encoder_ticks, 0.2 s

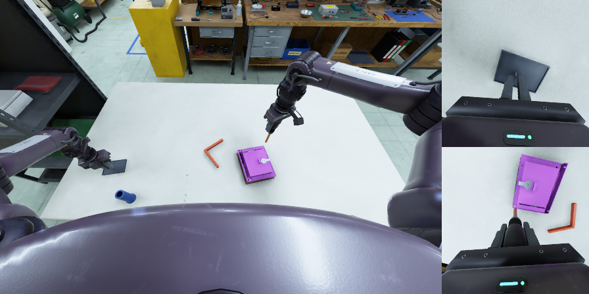R joints 91 43 -102 87 -77 0 107, 533 -230 220, 3 1 -100, -46 89 0, 34. L joints 57 64 -95 50 -54 11 -77, 415 588 34, 0 -1 -100, 39 -92 1, 10. Torso joints 822. Base. Head 0 60. Camera 123 2 756, 50 0 -87, 0 -100 0
3080,2537,890,3039,1176,2054,3262,34,2702,2776,963,2617,1436,2169,1174,10,822,0,0,2048,2048,2731

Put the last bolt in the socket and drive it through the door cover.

3081,2537,890,3039,1174,2054,3262,0,2701,2775,963,2616,1437,2169,1173,10,822,0,0,2048,2048,2732
